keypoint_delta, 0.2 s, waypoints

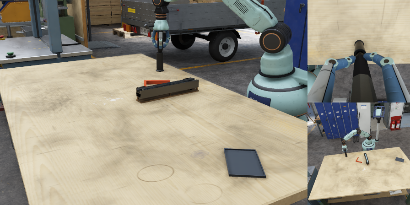R 36 344 1882, -1 100 1, 5 -1 100, 23, tips 0 -16 145, 22 9 146, -15 11 145. Base. Camera 489, 0 34 94, 100 1 0

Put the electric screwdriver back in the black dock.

R500502500501500515499500486t501525486i460482470m531484477
